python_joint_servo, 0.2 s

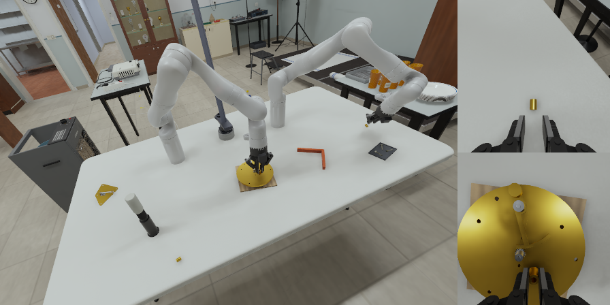R joints 22 48 -36 93 35 51 101, 421 11 65, -1 0 -100, 13 99 0, 11. L joints -27 55 11 76 20 70 47, 395 713 65, -51 22 -83, 39 92 1, 22. Camera 1062 -295 749, -75 20 -63, 36 92 -14
right.servo_j([0.376, 0.837, -0.636, 1.627, 0.602, 0.888, 1.765])
right.gripper.move(0.011)
left.servo_j([-0.464, 0.968, 0.198, 1.320, 0.354, 1.220, 0.823])
left.gripper.move(0.022)

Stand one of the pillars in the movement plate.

right.servo_j([0.372, 0.840, -0.633, 1.630, 0.606, 0.882, 1.766])
right.gripper.move(0.000)
